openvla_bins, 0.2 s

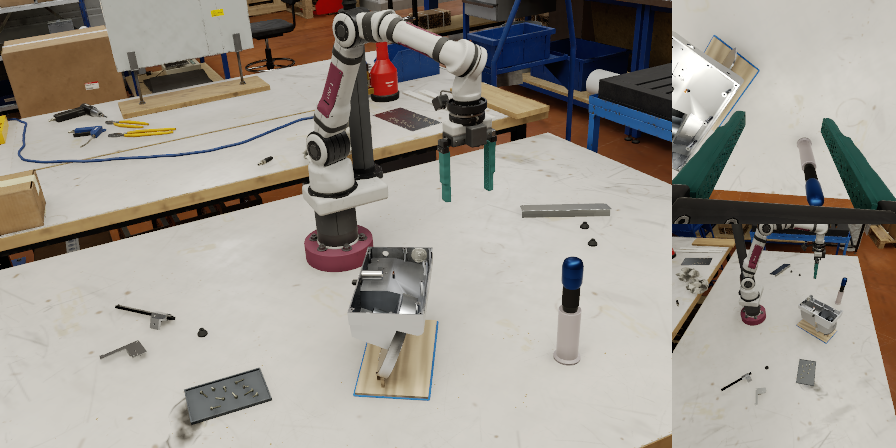R 248 -65 1260, 10 89 45, 92 -25 29, 80. Camera 818, -10 -89 -45

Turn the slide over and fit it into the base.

125 132 122 127 135 130 255
